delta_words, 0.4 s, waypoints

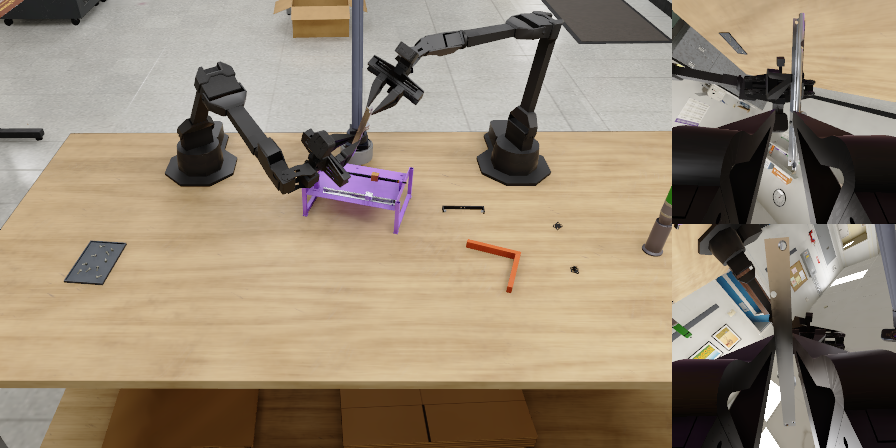R 38 699 1184, 76 -16 63, -62 -47 64, 14. L 79 637 1225, -63 48 -61, 77 39 -50, 16. Camera 956, -1 63 78, 100 1 0

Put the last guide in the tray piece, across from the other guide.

R up 1 tipaway 0 close 10 L left 17 down 34 near 38 tipaway 2 ccw 1
